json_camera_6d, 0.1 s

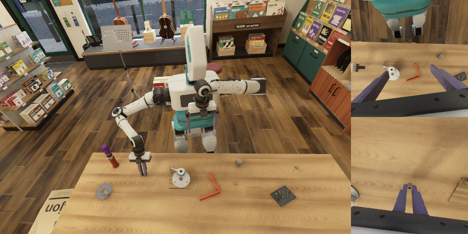R -209 377 1091, 7 91 42, 99 -3 -12, 15. L 143 62 898, 10 73 68, 99 -14 0, 128. Base. Camera 1038, -10 -73 -67
{"right": {"position": [-0.209, 0.377, 1.091], "rotation": [0.093, -0.421, 0.902, 0.993, -0.028, -0.115], "gripper": 0.015}, "left": {"position": [0.143, 0.062, 0.898], "rotation": [-0.096, -0.668, 0.738, 0.990, -0.138, 0.003], "gripper": 0.128}, "base": [0.000, 0.000, 0.000]}

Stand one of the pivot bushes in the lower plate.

{"right": {"position": [-0.176, 0.355, 1.068], "rotation": [0.017, -0.424, 0.905, 0.995, -0.079, -0.056], "gripper": 0.000}, "left": {"position": [0.143, 0.062, 0.898], "rotation": [-0.095, -0.669, 0.737, 0.990, -0.138, 0.003], "gripper": 0.128}, "base": [0.000, 0.000, 0.000]}
